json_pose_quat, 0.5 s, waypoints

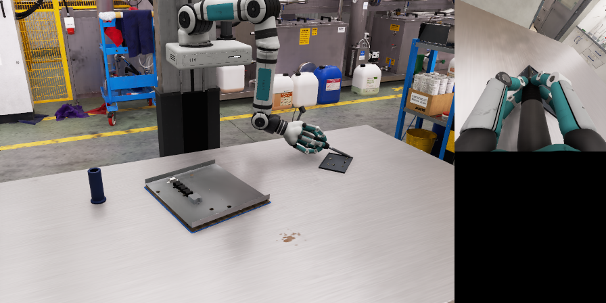R 522 348 53, 52 78 -34, 69 -62 -38, 21, tips 0 -20 146, 18 -9 146, 14 13 145, -6 17 144, -17 -1 145. Base. Camera 1704 -528 650, -85 35 -40, 38 93 0
{"arm": {"position": [0.522, 0.348, 0.053], "rotation": [0.370, -0.786, -0.232, -0.437], "gripper": 0.021, "thumb": [0.000, -0.020, 0.146], "index": [0.018, -0.009, 0.146], "middle": [0.014, 0.013, 0.145], "ring": [-0.006, 0.017, 0.144], "little": [-0.017, -0.001, 0.145]}, "base": [0.000, 0.000, 0.000]}

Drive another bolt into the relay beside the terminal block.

{"arm": {"position": [0.512, 0.333, 0.063], "rotation": [0.395, -0.799, -0.187, -0.412], "gripper": 0.023, "thumb": [0.001, 0.012, 0.123], "index": [-0.021, 0.008, 0.110], "middle": [-0.014, -0.018, 0.111], "ring": [0.013, -0.020, 0.106], "little": [0.025, 0.003, 0.107]}}
